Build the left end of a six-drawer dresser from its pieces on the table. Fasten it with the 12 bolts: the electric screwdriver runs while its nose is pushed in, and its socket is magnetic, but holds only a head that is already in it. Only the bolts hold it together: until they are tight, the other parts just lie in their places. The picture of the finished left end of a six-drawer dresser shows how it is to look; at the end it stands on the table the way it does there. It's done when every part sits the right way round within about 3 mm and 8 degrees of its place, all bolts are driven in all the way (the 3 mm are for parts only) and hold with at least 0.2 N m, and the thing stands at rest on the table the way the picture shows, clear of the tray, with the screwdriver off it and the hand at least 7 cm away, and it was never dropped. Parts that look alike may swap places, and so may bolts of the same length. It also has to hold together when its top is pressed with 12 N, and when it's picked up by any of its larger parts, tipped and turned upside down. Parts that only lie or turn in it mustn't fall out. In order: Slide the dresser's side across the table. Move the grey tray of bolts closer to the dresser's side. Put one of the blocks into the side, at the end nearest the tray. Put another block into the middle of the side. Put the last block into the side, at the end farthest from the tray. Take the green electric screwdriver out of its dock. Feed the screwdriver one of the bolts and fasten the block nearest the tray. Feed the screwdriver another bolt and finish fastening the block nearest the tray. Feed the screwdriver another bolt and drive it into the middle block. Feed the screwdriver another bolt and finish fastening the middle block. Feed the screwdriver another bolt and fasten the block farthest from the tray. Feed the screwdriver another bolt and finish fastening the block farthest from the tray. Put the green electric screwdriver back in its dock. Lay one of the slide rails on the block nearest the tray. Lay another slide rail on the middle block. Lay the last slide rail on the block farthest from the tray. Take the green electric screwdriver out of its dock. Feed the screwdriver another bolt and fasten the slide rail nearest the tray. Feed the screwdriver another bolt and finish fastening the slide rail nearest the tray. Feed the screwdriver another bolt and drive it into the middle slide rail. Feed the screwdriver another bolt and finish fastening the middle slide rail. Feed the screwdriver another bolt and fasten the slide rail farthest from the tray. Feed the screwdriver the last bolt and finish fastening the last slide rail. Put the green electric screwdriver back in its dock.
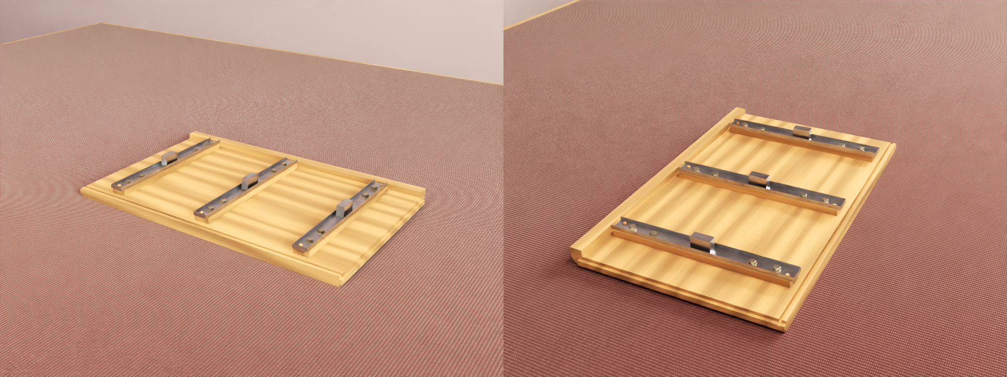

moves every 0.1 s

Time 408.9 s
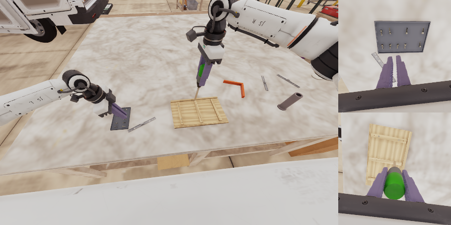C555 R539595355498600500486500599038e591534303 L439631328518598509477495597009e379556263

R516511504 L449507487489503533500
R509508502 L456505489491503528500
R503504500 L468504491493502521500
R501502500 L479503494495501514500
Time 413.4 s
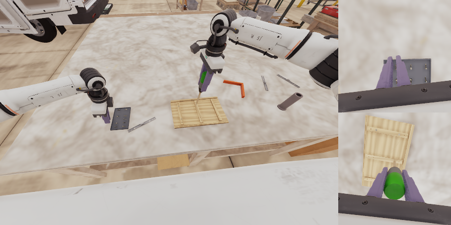C555 R543605356498600501486499599038e594539301 L419633323476597496482499598009e386553272

R500502500
R500502500
hold
R500502500
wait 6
R500501500
R500500500
hold
R499500499
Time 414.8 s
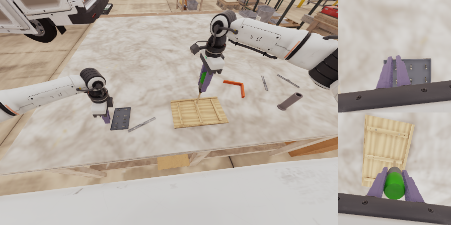C555 R543605357498600501486499599038e594539302 L419633323476597496482499598009e386553272

hold
hold
R500501499
hold
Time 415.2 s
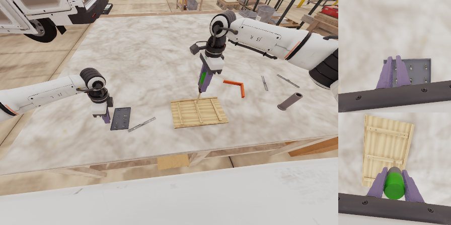C555 R543605356498600501486499599038e595539301 L419633323476597496482499598009e386553272

hold
hold
hold
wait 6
R500500500
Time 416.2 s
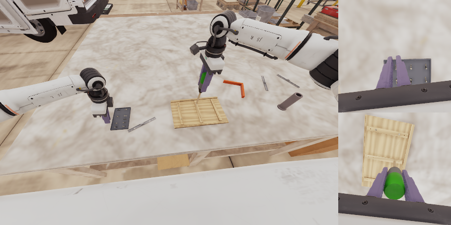C555 R543605356498600501486498599038e595539301 L419633323476597496482499598009e386553272

R500500499
hold
R499500499
hold
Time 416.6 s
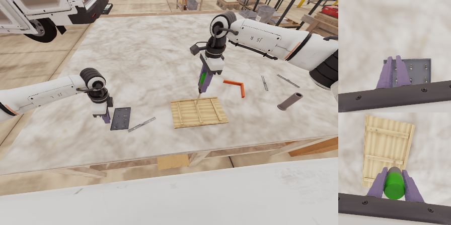C555 R543606356498600501486499599038e595539301 L419633323476597496482499598009e386553272

R499499500
R500499500
hold
R500499501
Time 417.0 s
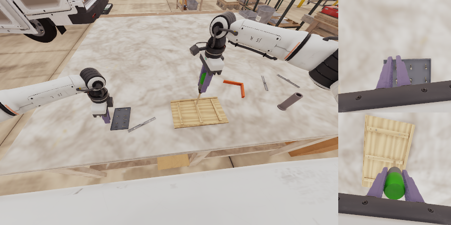C555 R543606356498600501486499599038e595539301 L419633323476597496482499598009e386553272

R500499500
R500499500
hold
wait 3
R500500499
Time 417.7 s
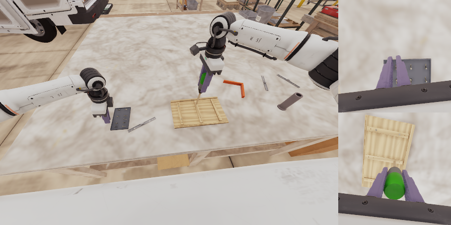C555 R543606356498600501486499599038e595539301 L419633323476597496482499598009e386553272

R501504499
R501506499
R500505499
R500506499
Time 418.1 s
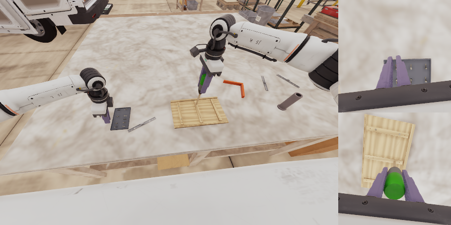C555 R543608356498600501486498599038e595540301 L419633323476597496482499598009e386553272

R500505498
hold
R501504499
hold
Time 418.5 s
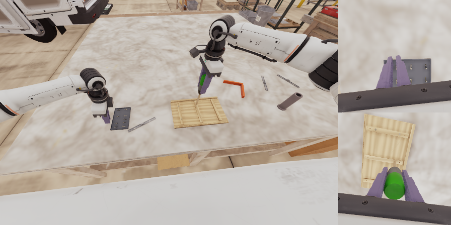C555 R543608356498600502486498599038e595540301 L419633323476597496482499598009e386553272

hold
R500505499
hold
hold
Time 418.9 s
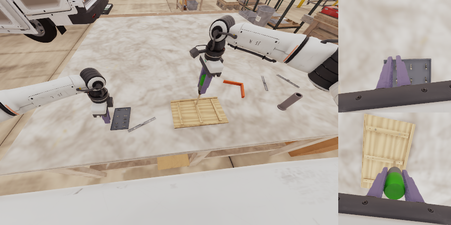C555 R543608356498600502486498599038e595540301 L419633323476597496482499598009e386553272

hold
hold
Re499507500
hold
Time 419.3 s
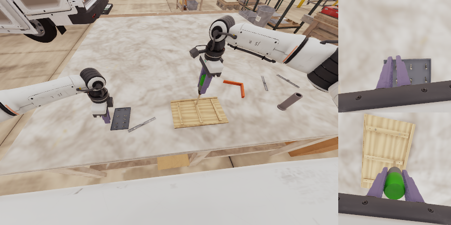C555 R543609356498600502486498599038e595542301 L419634323476597496481499598009e386553272

R501505499
L500500500
hold
R500505499
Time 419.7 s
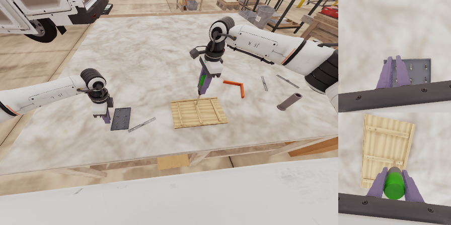C555 R543609356498600502486498599038e595542301 L419634323476597496482499598009e386553272

hold
hold
R501505499
hold
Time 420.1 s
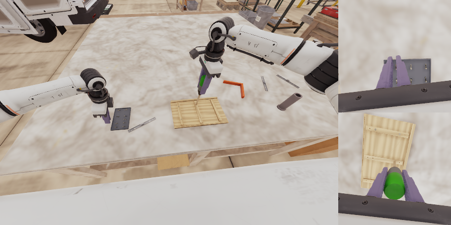C555 R543609356498600502486498599038e595542301 L419634323476597496482499598009e386553272

hold
hold
R500505499
hold
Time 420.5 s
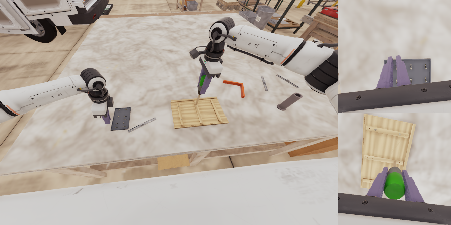C555 R543609356498600501486498599038e595542301 L419634323476597496482499598009e386553272

hold
hold
hold
R501505499
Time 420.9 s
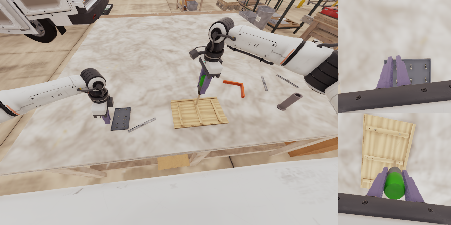C555 R543610356498600501486498599038e595542301 L419634323476597496482499598009e386553272

hold
hold
R500505499
hold
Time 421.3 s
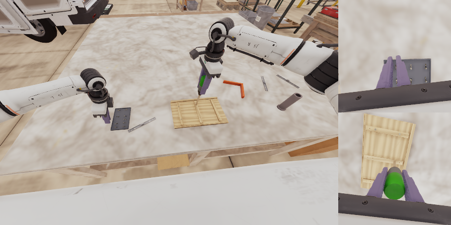C555 R543610356498600501486498599038e595543301 L419634323476597496482499598009e386553272

hold
hold
hold
hold
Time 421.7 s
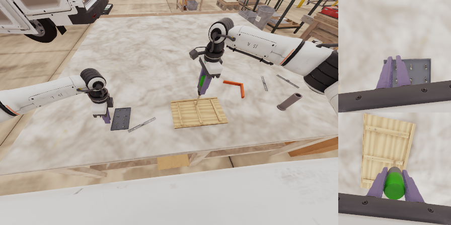C555 R543610356498600501486498599038e595543301 L419634323476597496482499598009e386553272

R501505499
hold
hold
R501505499499502500500
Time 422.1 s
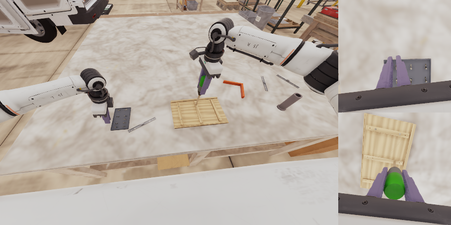C555 R543610356498600501485498599038e595543301 L419634323476597496482499598009e386553272

hold
hold
hold
R500506499
hold
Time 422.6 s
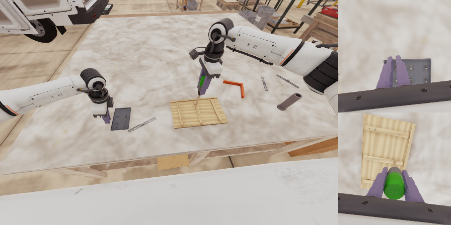C555 R543610356498600501486498599038e595543301 L419634323476597496482499598009e386553273

hold
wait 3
L501502501
L503505501
L506510501
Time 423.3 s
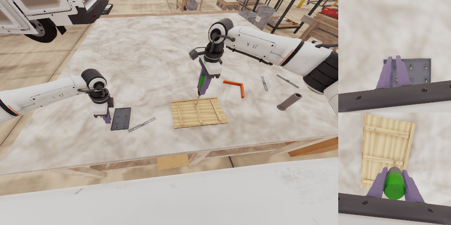C555 R543610356498600501486498599038e595543301 L420635324476597496481499598009e386554273

L508514502
L508514502
L506512501500499500500
L504510501
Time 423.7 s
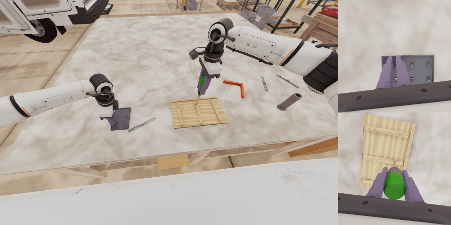C555 R543610356498600501486498599038e594543301 L423640324476597496481500598009e389556275

L502508501
L500505500
hold
L500501500
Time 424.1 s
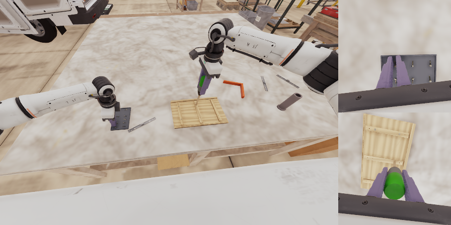C555 R543610356498600501486498599038e595543301 L424643324477597496481500598009e390558275

L500501500500500500497
hold
hold
hold
hold
